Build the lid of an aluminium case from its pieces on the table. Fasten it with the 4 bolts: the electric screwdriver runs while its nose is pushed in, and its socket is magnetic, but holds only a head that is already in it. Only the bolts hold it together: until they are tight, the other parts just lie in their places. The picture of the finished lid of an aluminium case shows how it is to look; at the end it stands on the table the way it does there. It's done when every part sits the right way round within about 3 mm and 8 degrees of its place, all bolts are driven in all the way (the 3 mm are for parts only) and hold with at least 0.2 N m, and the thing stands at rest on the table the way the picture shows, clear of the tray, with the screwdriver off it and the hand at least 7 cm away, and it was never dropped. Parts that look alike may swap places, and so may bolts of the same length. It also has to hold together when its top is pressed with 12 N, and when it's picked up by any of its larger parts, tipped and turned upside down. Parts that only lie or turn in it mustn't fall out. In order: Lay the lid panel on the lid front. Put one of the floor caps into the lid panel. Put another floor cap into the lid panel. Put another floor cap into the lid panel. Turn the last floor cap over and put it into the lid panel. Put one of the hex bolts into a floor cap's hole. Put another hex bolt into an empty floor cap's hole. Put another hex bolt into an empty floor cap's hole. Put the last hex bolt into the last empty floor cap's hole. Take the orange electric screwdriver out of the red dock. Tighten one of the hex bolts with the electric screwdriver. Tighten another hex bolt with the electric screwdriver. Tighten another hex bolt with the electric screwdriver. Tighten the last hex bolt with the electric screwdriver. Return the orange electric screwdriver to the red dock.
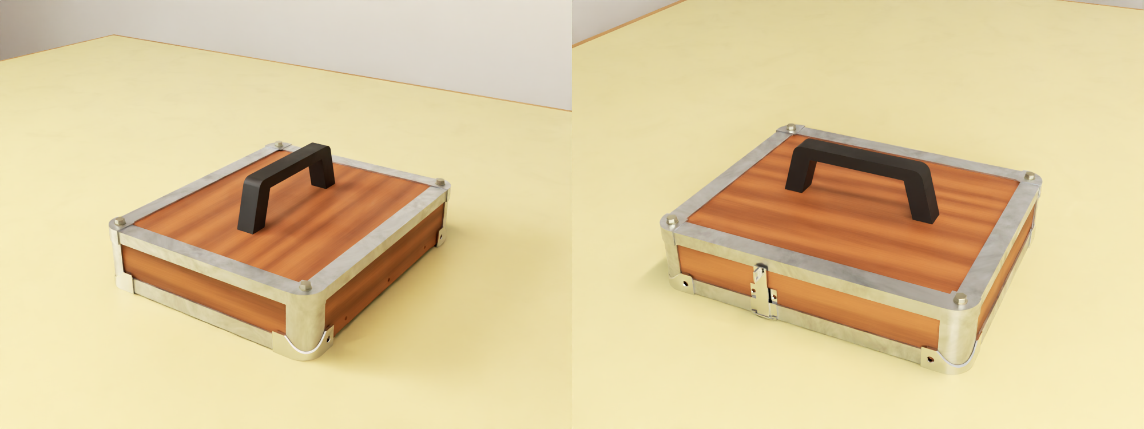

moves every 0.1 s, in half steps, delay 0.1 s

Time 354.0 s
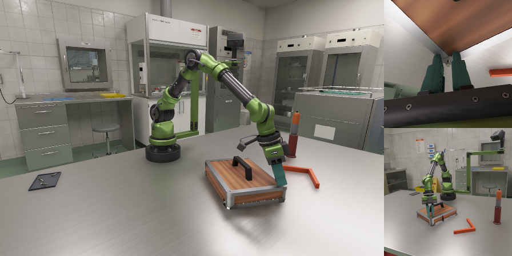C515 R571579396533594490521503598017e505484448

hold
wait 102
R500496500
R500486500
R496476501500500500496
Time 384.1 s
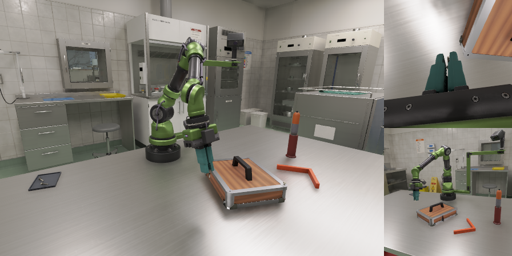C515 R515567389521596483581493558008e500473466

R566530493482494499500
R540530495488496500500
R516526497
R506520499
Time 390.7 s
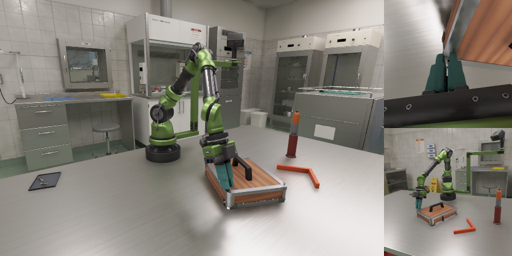C515 R527579387522594473579500562008e508478465

hold
hold
Re453480473
hold
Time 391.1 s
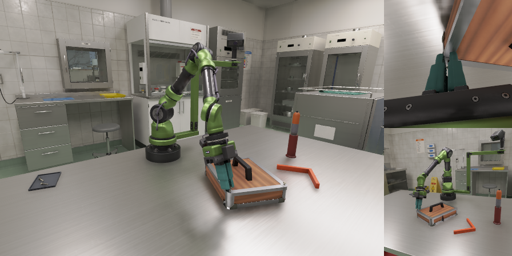C515 R527579388522594473579500562008e504476463

R502496498500500500500
hold
hold
hold
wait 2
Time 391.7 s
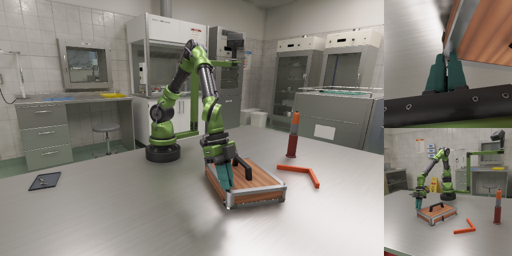C515 R528579387522594473579500562008e502475462

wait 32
R500500500500500500509
hold
hold
hold
hold
hold
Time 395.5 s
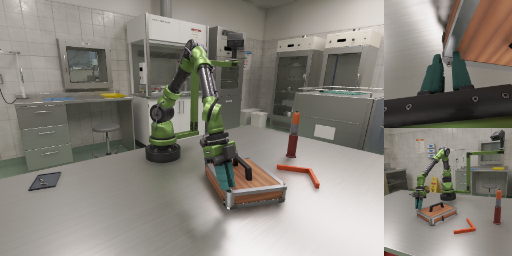C515 R528579387522594473579500562017e502475462

hold
hold
hold
hold
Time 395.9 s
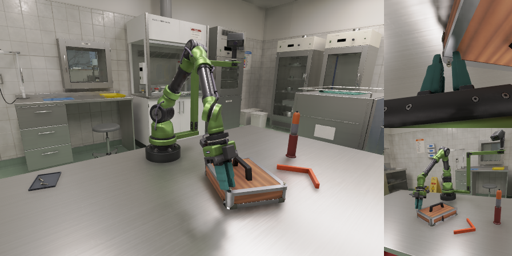C515 R528579387522594473579500562017e502475462

hold
hold
hold
hold
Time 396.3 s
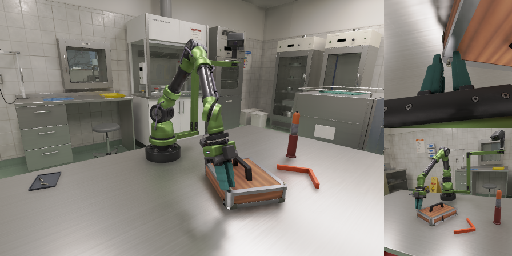C515 R528579387522594473579500562017e502475462

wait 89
R500496500
R498486500500500500495
R496476501500502500500
R490468502502504500500
R468464505504512497506
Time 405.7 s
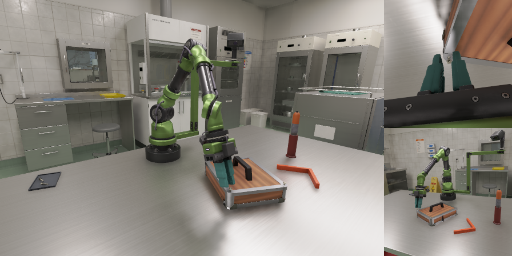C515 R527575387521594473579500561012e500474464

R441466510507522495500
R421472513511530494500
R409478513513536496500
R403484514513538496500
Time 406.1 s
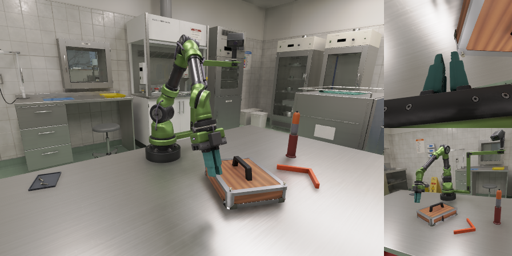C515 R516568389521594474587494549012e494470468

R399490515513538496500
R399494515513538496500
R401494516512540496500
R401496516512540496500
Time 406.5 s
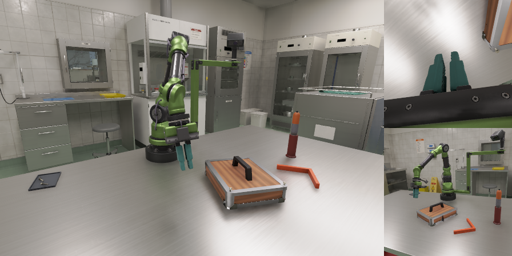C515 R491566393517596479598486517012e483466470

R399498517512540496500e485498496
R399500517512538498500
R401502516512538498500
R399504517510540498500
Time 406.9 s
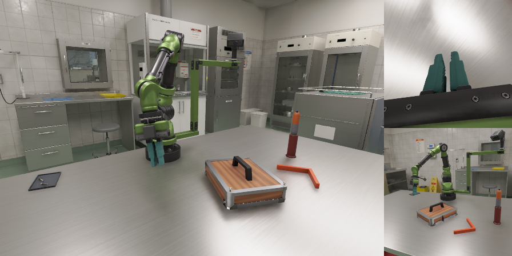C515 R469565397514597482598483486012e480466468

R399504517510540498500
R402504518510540498500
R399506517510540500500
R399508515510540500500
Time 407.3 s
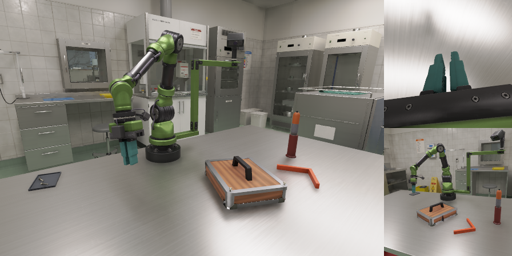C515 R447566401511598486588484456012e479468460

R399508515508540501500
R399508515508540501500
R399510515508540501500e479532433
R401510514508540501500
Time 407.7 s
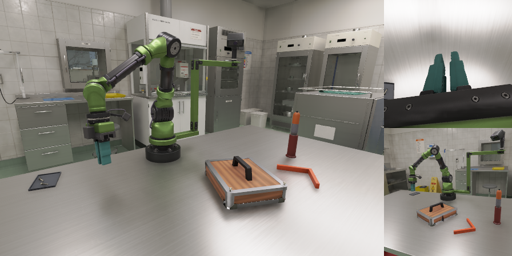C515 R424568404508599490571487430012e475473446

R403510516506538501500
R404514518507538503500
R401516516507540503500
R401520516507540503500
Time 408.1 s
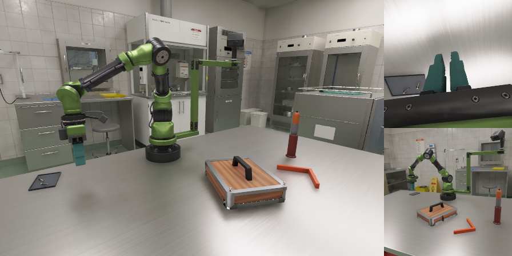C515 R405570407505600493550492414012e468479437

R403524516507540503500
R405526516505540503500e438556458
R405530516505538503500
R417536516505534503500
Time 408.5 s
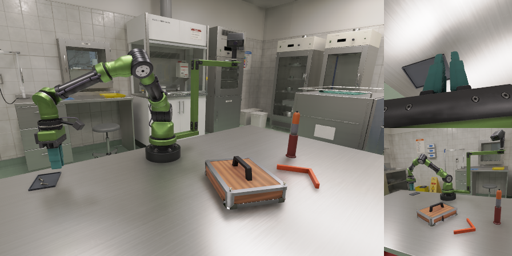C515 R384575411502600497522497402012e455490427

R435542513503528504500
R457540507503518504500
R476530502501508504500
R490518500
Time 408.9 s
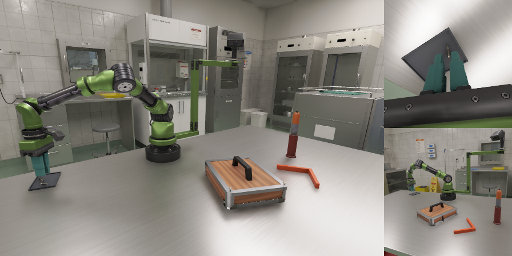C515 R369584414501600500501500400012e443501422

hold
R500500500500500500500
hold
hold
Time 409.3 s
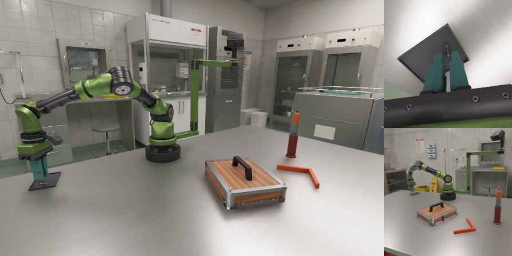C515 R368586414500600500500500400012e442503422

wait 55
R500506500
R500514500500500498500
R500520500
R500522498
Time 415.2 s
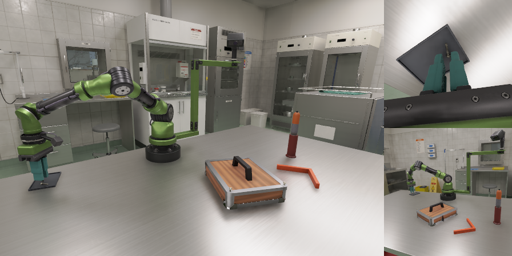C515 R368588414500600500500500400012e441503421

R500520500
R500516500
R500512500
R500508500500502500497
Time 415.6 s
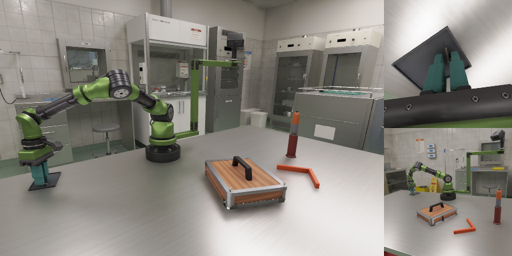C515 R368592414501600500500500400012e440506421

R500506500
hold
R500500500
R500498500500498500497
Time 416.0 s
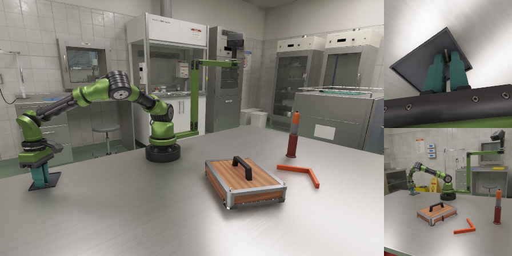C515 R368593414501600500499500400010e440506420

hold
hold
hold
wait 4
Re479462532
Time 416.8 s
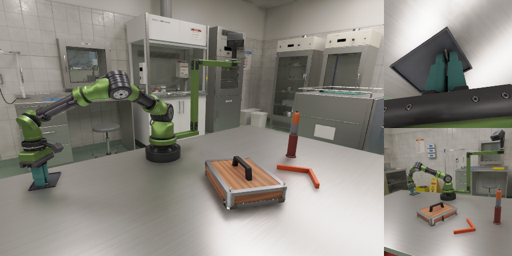C515 R368593414501600500500500400008e440506420

hold
hold
R500498500
R500488500
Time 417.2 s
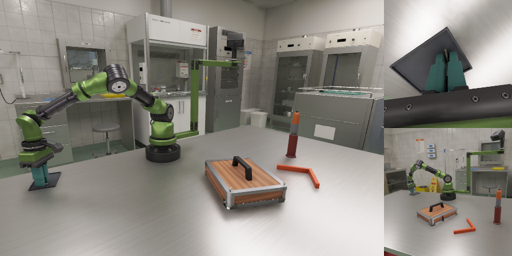C515 R368593414501600500500500400008e437501424

R506474499500498500500e517496495
R520462497500492500500
R542458495500482500500
R568460495500468500500
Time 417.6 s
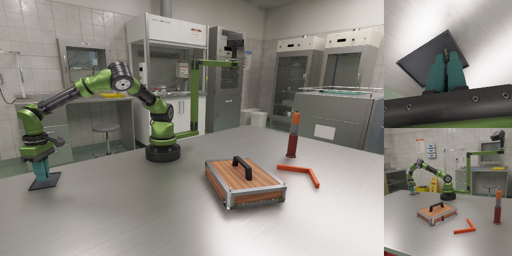C515 R373585413500600500507500400008e443496425

R590468491500458500500
R600476490502454500500
R602482489502452500500
R604486489500450498500
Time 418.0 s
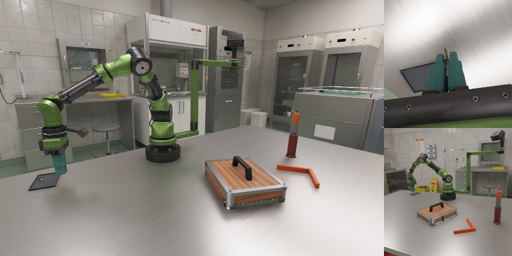C515 R391580411500600500535500406008e455487430

R604492489500450498500
R604496489502452500500
R604500489502452500500
R604502489500452500500
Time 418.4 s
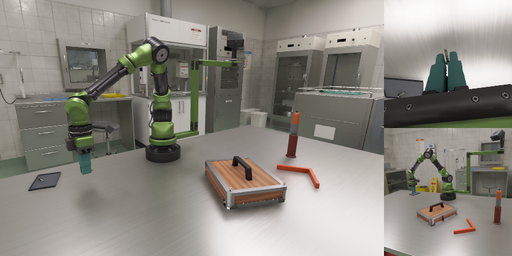C515 R416578409500600500570500429008e470476442

R604506489500452498500
R602510489500452498500
R602514489500452500500
R602516489500452500500
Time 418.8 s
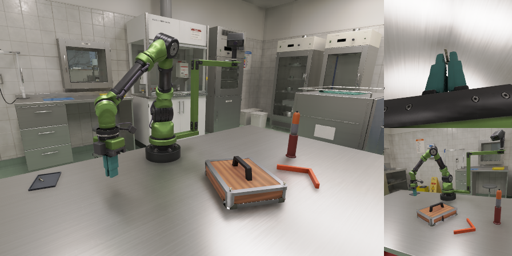C515 R439581406500600500591500459008e477471451

R598522490500454500500
R592534491502456500500
R578540491502464498500
R554542495500476498500
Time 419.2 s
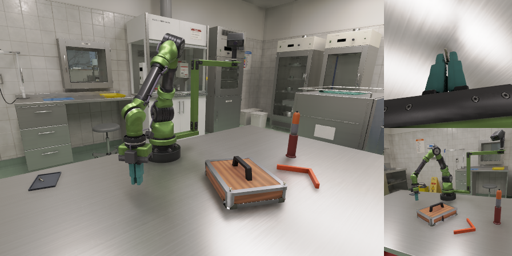C515 R457586404500600501599501488008e482472452

R528538497500488500500
R510526498500494500500
R502514500500498498509
R500506500
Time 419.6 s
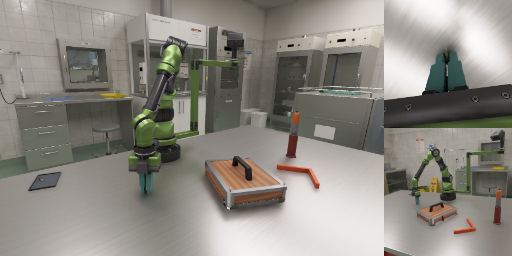C515 R463593404500600501600500497008e484475447

R500502500
hold
hold
hold
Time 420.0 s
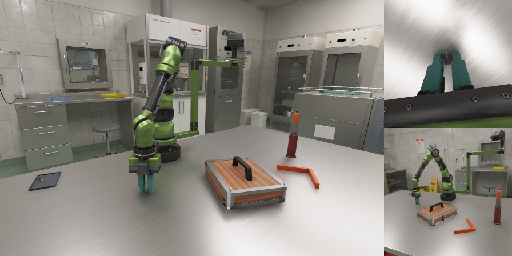C515 R463594404500600501600500497017e484475447

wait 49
R500498500
R500492500502500502500
R500486500508500501500
R502486498522500500500
R502488498536500500500
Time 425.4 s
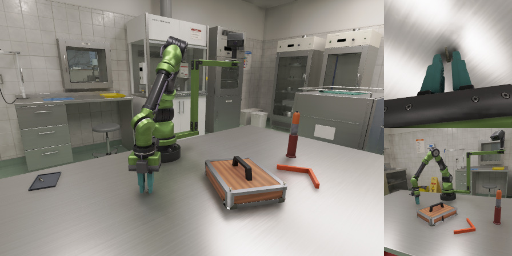C515 R463591403500600509600500497017e486476446

R500490498548500498500
R499492496557500499500
R500492498561500500500
R502494498560500498500
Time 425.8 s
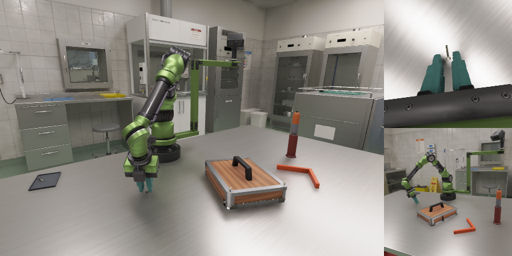C515 R463590403500591542600501498017e487485435

R502496498560500498500
R500496500559500498500
R500498502553500499500
R500500502544500499500
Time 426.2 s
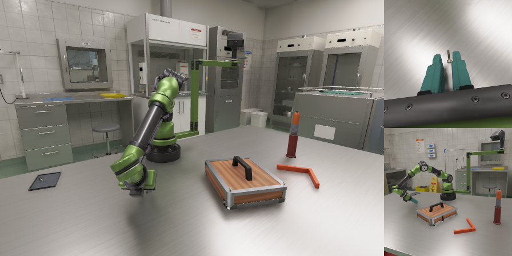C515 R463588403500560580600501499017e482508417

R502500502530500499500
R502502502518502499500
hold
hold
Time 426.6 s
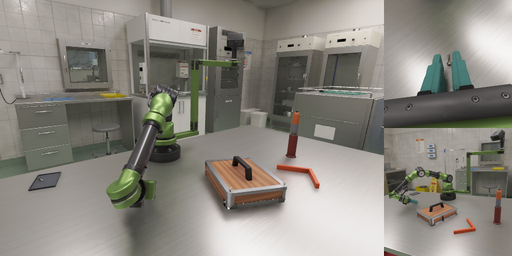C515 R463589403501547588600501498017e478516413

hold
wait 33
R498500502
R499502506
R500506510
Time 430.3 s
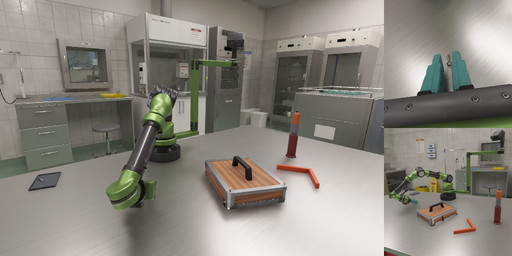C515 R463589403501547588600501498017e478515413

R500508510
R499508508
R501504506
R501502504500500500496
